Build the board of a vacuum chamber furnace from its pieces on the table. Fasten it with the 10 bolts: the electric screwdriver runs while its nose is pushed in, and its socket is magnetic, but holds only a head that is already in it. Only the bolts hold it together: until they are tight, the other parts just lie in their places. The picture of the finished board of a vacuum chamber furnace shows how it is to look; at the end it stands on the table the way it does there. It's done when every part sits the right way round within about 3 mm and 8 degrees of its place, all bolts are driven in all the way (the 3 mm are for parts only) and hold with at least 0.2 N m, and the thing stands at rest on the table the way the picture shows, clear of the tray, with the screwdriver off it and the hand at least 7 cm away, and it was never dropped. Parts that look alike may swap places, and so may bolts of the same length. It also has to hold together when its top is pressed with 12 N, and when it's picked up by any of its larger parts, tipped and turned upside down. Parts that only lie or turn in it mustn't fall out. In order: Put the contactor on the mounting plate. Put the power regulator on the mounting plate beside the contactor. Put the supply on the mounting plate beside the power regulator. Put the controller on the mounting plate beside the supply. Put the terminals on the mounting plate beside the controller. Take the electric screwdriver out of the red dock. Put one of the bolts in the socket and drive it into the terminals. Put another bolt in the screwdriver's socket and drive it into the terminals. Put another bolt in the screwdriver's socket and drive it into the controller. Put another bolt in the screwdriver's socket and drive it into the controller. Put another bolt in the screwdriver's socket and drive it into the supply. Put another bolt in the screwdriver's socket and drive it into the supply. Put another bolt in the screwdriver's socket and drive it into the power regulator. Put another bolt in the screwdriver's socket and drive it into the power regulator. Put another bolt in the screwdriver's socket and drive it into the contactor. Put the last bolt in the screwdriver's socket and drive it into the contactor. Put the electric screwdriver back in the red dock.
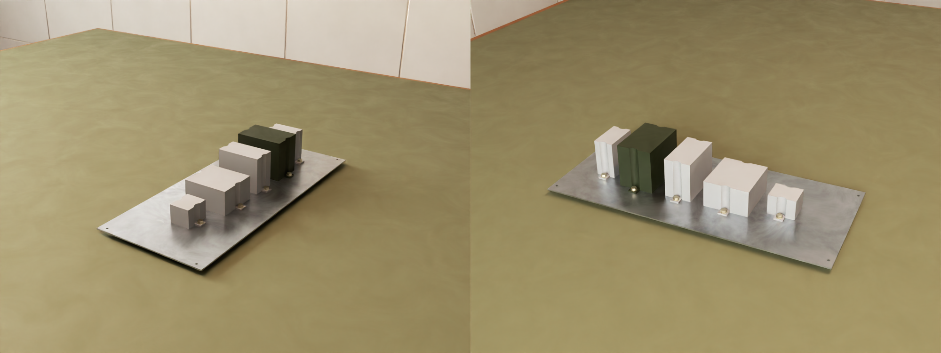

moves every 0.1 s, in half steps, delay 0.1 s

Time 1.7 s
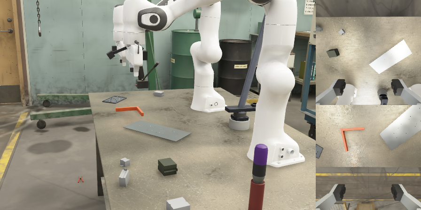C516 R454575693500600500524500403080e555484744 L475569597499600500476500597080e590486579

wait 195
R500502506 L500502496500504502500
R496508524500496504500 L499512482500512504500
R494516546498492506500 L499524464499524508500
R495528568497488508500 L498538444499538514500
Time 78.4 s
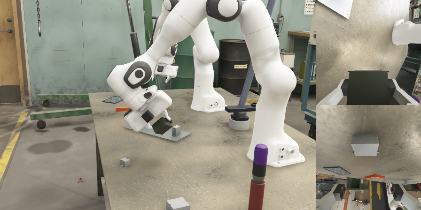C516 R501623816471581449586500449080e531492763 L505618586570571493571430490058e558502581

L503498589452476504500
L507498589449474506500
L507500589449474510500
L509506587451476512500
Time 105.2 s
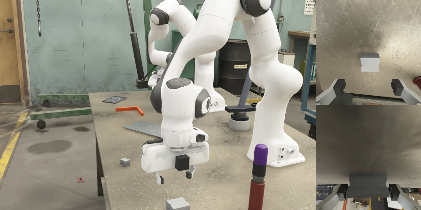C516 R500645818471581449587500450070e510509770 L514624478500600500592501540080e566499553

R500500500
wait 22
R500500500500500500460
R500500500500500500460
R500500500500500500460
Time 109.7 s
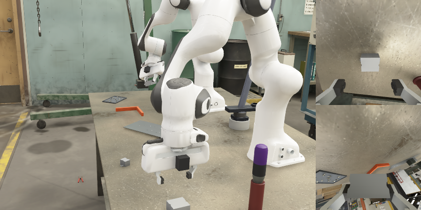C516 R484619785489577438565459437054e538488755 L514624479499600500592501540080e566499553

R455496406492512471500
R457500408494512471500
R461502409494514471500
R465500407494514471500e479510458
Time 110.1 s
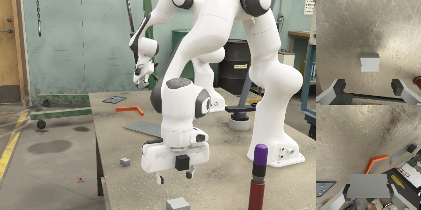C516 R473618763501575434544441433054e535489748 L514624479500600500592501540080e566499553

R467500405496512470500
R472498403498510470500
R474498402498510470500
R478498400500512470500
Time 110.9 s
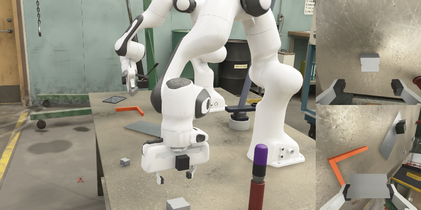C516 R464618719524570433500431428054e530494730 L514624478500600500592501540080e566499553

R508496398506510470500
R516496399508508471500
R526500400510508471500
R534500404510508471500
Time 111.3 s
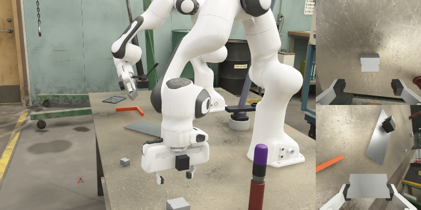C516 R467618697535568435479439424054e532496723 L514624478500600500592501540080e566499553

R541500407510508471500e515506467
R547498409512508471500
R551500410514508471500
R553500412514506473500
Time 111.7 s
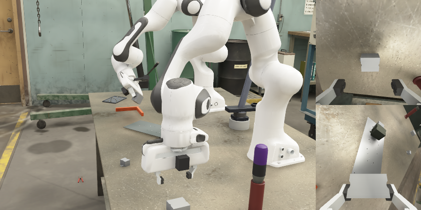C516 R477618677546565439461453421054e535497717 L514624479500600500592501540080e566499553

R557502414516506473500
R559508418518506473500
R560516422518506473500e515518459
R560526426518506473500
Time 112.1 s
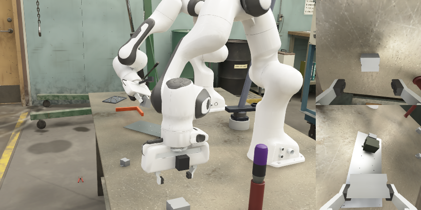C516 R490620659557562446449474418054e538499710 L514624478500600500592500540080e566499553

R558534430520506475500
R553546440518504477500
R544554451516504481500
R528556470511504487500
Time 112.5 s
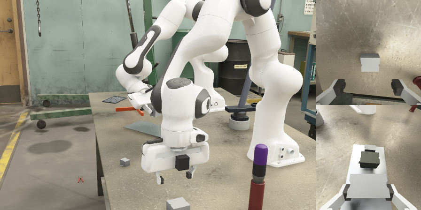C516 R501629645565559453444496417054e539507700 L514624479500600500592501540080e566499553

R515550483506502494500
R504540494502502498500
R500528500
R498514502
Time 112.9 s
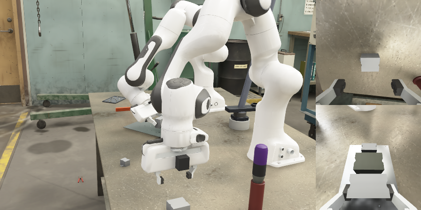C516 R503638643567558454443500418054e537513695 L514624478500600500592501540080e566499553

hold
hold
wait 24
R498502500
R498504500
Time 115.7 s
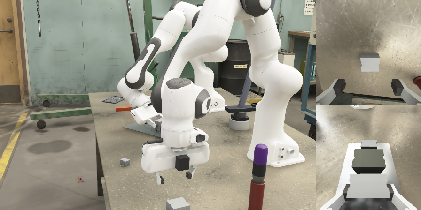C516 R503639643567559454443500418054e536513694 L514624478500600500592501540080e566499553

R500506500
R500506500500502500500e503506492
R498508502
R500508500
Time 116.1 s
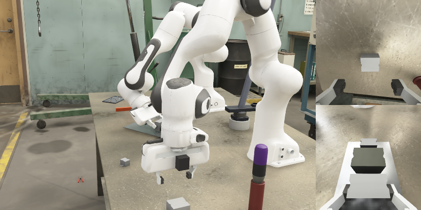C516 R503640643566559453442500418054e537514693 L514625479500600500592501540080e566499553

R500506500
R500504500
R498504502
hold
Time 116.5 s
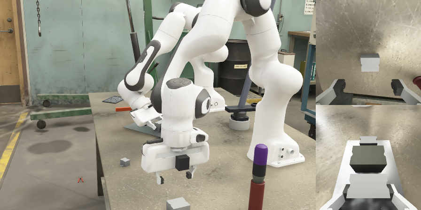C516 R503641643566559453442500418054e536515693 L514624478500600500592501540080e566499553

R500502500
R500502500
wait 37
R500502500500500500514
R500502500500500500512
hold
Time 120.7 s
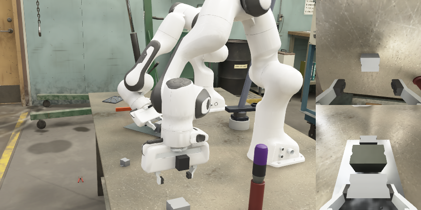C516 R503642643566558453442500418068e536515693 L514625478500600500592501540080e566499553

hold
R500498500
R498492502
R494484506
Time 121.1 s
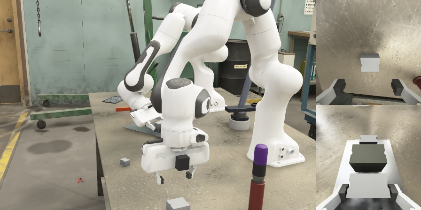C516 R503641643566558453442500418066e536515693 L514625479500600500592501540080e566499553

R489474507
R487468509
R485464513500498500500
R482464521502494502465
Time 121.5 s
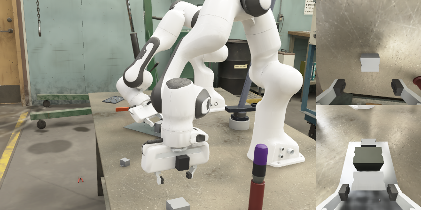C516 R500635646566558453442500418066e536511697 L514625478500600500592501540080e566499553

R477470540504488504500
R469480560505480508500e499490512
R460492577507472513500
R455498585509466517500
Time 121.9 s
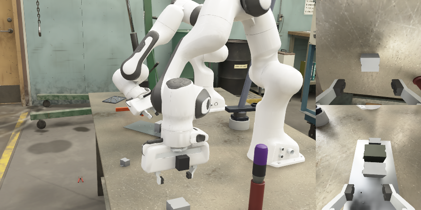C516 R495630655568563462452500412034e536508700 L514625478499600500592501540080e566499553

R452500595507466517500
R452500597507464517500
R452502597507464519500e498498504
R454502595504464520500
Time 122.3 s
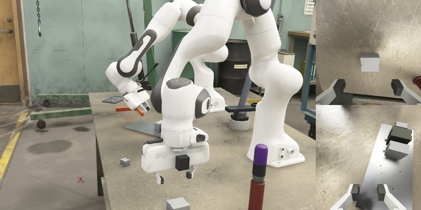C516 R485630676566573483476499403031e534507702 L514625478500600500592501540080e566499553

R454502597504464520500
R448498598504466520500
R448496598503464518500e497494508
R448498598501464518500
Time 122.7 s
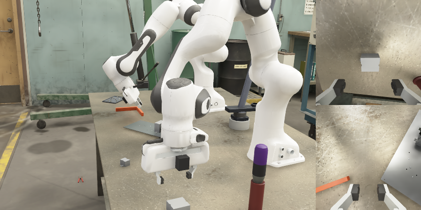C516 R473629699555583502505499400031e533506705 L514624478500600500592501540080e566499553

R450500594498464520500
R450500594496466520500e495492514
R452502597496466520500
R452502599496464520500
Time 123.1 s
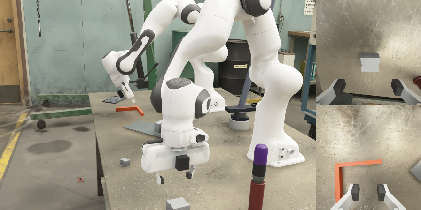C516 R463629720541590513531499405031e532504708 L514625478500600500592501540080e566499553

R450502596494464520500
R448502594492466519500e480496523
R446500596490466519500
R448496598491466517500
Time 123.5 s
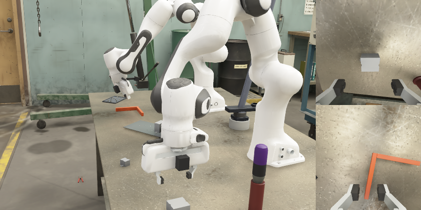C516 R453630738527595516553499415031e527503714 L514625478500600500592501540080e566499553

R450494598489466517500
R452492597487464517500e470498546
R450492596487466515500
R448494594487466515500
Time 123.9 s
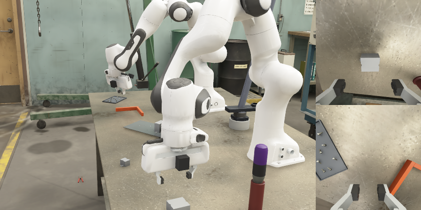C516 R441628762511599511576499435031e520503724 L514625478500600500592501540080e566499553

R451496592485468513500
R453498585485470511500
R463500567487476509500
R474500548491482507500
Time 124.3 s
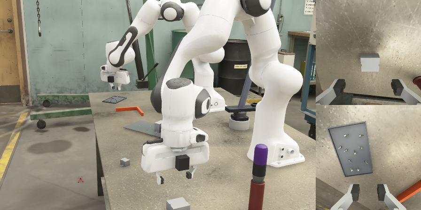C516 R432627778503600503588499452031e513504737 L514625478500600500592500540080e566499553

R484500525
R493500509498498502500
hold
hold
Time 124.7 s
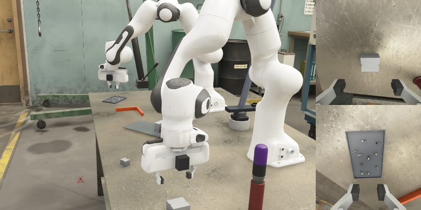C516 R430628783501600500590499457031e512505739 L514624479500600500592500540080e566499553

R500500498
hold
hold
hold
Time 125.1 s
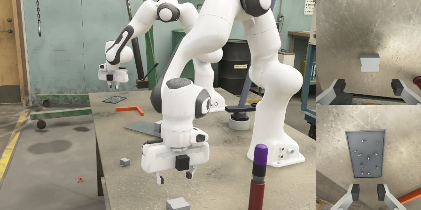C516 R430628783501600500590499457031e512505739 L514625478500600500592501540080e566499553

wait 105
L500504500500500500490
L502520498
L506538498
L508554499500498500500
L506560498500498500500
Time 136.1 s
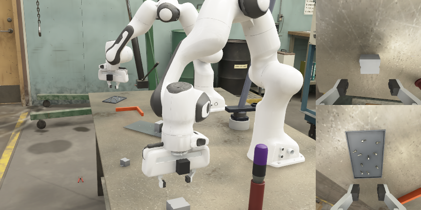C516 R430628783501600500590499457031e512505739 L515630478500600500592500540070e562503551

L504554500
L500542500
L500534498e479522492
L502532498
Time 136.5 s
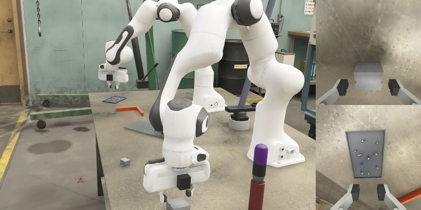C516 R430628783501600500590499457031e512505739 L515641478500600500591500541070e557508547

L500524500
L500516498
L500508500
L500504500
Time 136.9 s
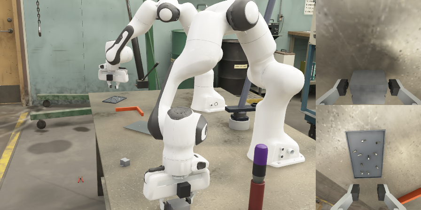C516 R430628783501600500590499457031e512505739 L515646478500600500591500541070e555511546

hold
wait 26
L500500500500500500460
L500500500500500500460
L500500500500500500460
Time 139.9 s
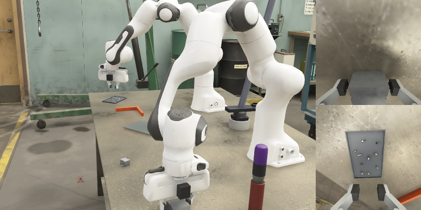C516 R430628783501600500590499457031e512505739 L515646478500600500591500541070e555511546

L500500500500500500460
L500500500500500500460
L500500500500500500490
L500500500500500500490
L500500500500500500490
hold
L502490500
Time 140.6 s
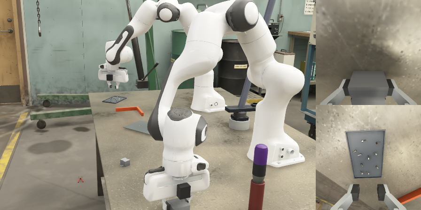C516 R430628783501600500590499457031e512505739 L515646478500600500591500541053e555511546

L502478502
L497458508500506500500
L494442520500514500500
L493430536500522500500
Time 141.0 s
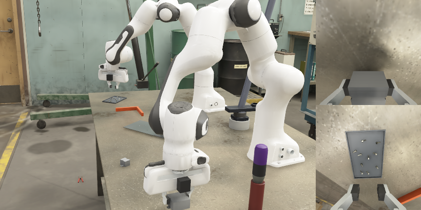C516 R430628783501600500590499457031e512505739 L515636481499600500594501534053e560505549

L492428550500532500500
L489434563500538500500
L486442575500542498500
L485456587500544498500
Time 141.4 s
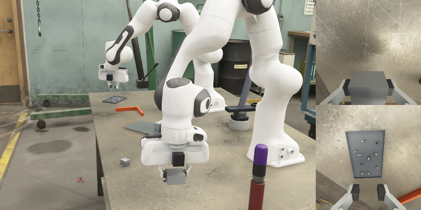C516 R430628783501600500590499457031e512505739 L512622496500600499600500505053e572495558

L486470595502542498500
L484486601502542500500
L480494603502542500500
L480498605502542500500
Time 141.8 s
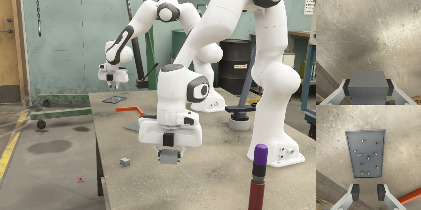C516 R430628783501600500590499457031e512505739 L509620515500600500597500477053e580490563

L480496603500542500500
L482498601500542500500
L484498601500542500500
L488500603502542500500
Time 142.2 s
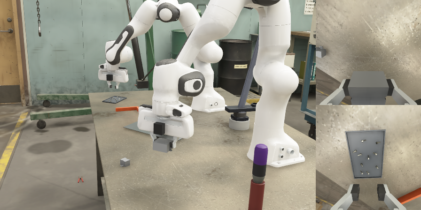C516 R430628783501600500590499457031e512505739 L505619540499600499583500444053e584488568

L488500607502542500500
L488502607502542500500
L488502607500542500500
L486502605500542500500
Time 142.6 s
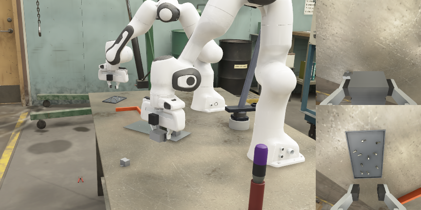C516 R430628783501600500590499457031e512505739 L503619561499600500564500423053e585487573

L484500603500542500500
L486498603502542500500
L488496603502542500500
L488498603500542500500
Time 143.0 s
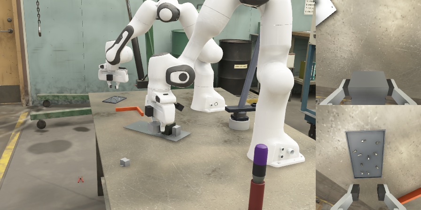C516 R430628783501600500590499457031e512505739 L500619583499600500535500407053e583487578

L488502601500542500500
L488502603502542500500
L488500603502542500500
L488498603500542500500e483510533
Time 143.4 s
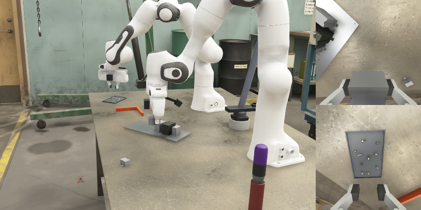C516 R430627783501600500590499457031e512505739 L498619606500600500504500400053e580489583

L490500602500542500500
L492504602500542500500
L492508604502542500500
L492516602502542500500
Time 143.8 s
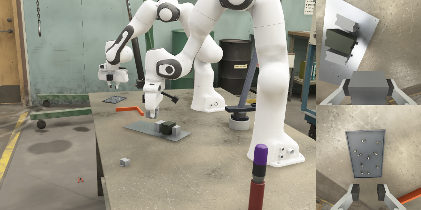C516 R430627783501600500590499457031e512505739 L496620629500600500472500404053e575492590

L493524594502542502500
L494536580502536502500
L493544566502530500500
L497550544500520500500
